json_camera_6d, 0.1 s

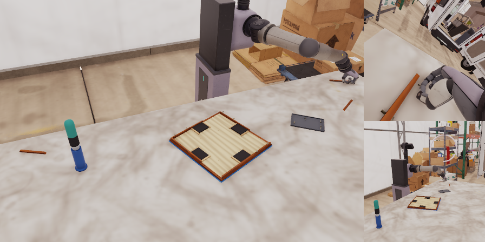R 914 -206 1754, 1 70 71, 99 7 -8, 0, tips 15 34 90, 16 45 92, 6 37 57, -8 35 51. Base. Camera 914, 0 -79 -61
{"arm": {"position": [0.914, -0.206, 1.754], "rotation": [0.106, -0.706, 0.700, 0.994, 0.065, -0.085], "gripper": 0.000, "thumb": [0.015, 0.034, 0.090], "index": [0.016, 0.045, 0.092], "middle": [0.006, 0.037, 0.057], "ring": [-0.008, 0.035, 0.051]}, "base": [0.000, 0.000, 0.000]}

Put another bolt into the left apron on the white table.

{"arm": {"position": [0.917, -0.207, 1.758], "rotation": [0.116, -0.705, 0.699, 0.993, 0.078, -0.086], "gripper": 0.000, "thumb": [0.015, 0.036, 0.089], "index": [0.016, 0.044, 0.090], "middle": [0.006, 0.037, 0.057], "ring": [-0.008, 0.035, 0.051]}, "base": [0.000, 0.000, 0.000]}
